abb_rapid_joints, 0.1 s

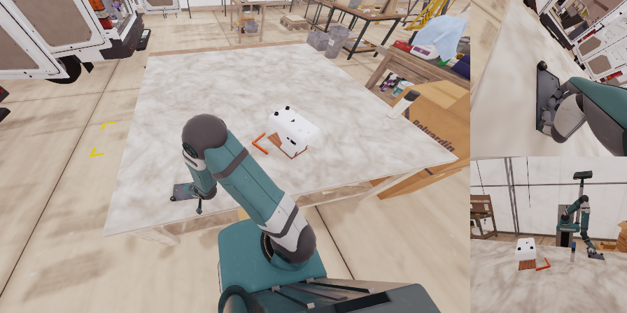R joints -44 45 131 -37 -15, 382 316 1, 16 -6 -98, 57 82 5, 5, tips 18 33 106, 18 62 108, 7 44 74. Torso joints 617. Base. Camera 13 161 800, 59 -10 -80, -17 -99 0
MoveAbsJ [-43.7,44.9,131.3,-36.9,-14.9], vmax, fine, tool0;
g_MoveTo 4.9;
Set_thumb [17.7,32.8,106.1];
Set_index [17.8,61.7,108.0];
Set_middle [6.6,43.7,74.4];
Set_torso [617.2];
Set_base [0.0,0.0,0.0];

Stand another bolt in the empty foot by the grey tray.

MoveAbsJ [-43.7,45.1,131.2,-37.0,-14.8], vmax, fine, tool0;
g_MoveTo 2.9;
Set_thumb [17.7,34.8,105.6];
Set_index [17.8,59.7,106.5];
Set_middle [6.6,43.7,73.4];
